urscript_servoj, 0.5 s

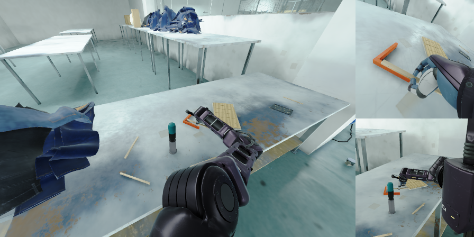R joints -47 49 57 84 31 -65 79, 156 -705 61, 23 -7 -97, -28 -96 1, 1, tips 15 29 90, 16 47 92, 6 38 53, -8 36 47, -18 35 43. Torso joints 634. Base. Head -70 39. Camera 77 -85 607, 26 -73 -63, -94 -33 0
servoj([-0.8241, 0.8496, 1.0008, 1.4713, 0.5371, -1.1386, 1.3862])
rq_move(252)
set_thumb([0.015, 0.029, 0.090])
set_index([0.016, 0.047, 0.092])
set_middle([0.006, 0.038, 0.053])
set_ring([-0.008, 0.036, 0.047])
set_little([-0.018, 0.035, 0.043])
set_torso([0.634])
set_base([0.000, 0.000, 0.0000])
set_head([-1.2297, 0.6817])

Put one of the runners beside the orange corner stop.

servoj([-0.8607, 0.7412, 0.9794, 1.5531, 0.5015, -1.0810, 1.3970])
rq_move(255)
set_thumb([0.017, 0.043, 0.083])
set_index([0.018, 0.034, 0.083])
set_ring([-0.009, 0.036, 0.047])
set_little([-0.018, 0.034, 0.043])
set_head([-1.2284, 0.6820])
